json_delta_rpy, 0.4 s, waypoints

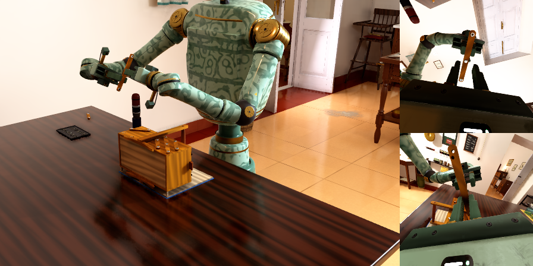R 493 -99 339, -1 100 -1, 87 1 50, 13. L 481 -52 364, 0 -100 -1, 87 -1 50, 28. Base. Camera 1433 1273 757, -65 -67 -36, -72 70 1

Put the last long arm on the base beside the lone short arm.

{"right": {"grip": 0.00}, "left": {"position": {"x": -1.0, "y": -29.2, "z": -1.3}, "rotation": {"roll": -0.5, "pitch": 0.2, "yaw": 0.5}}}
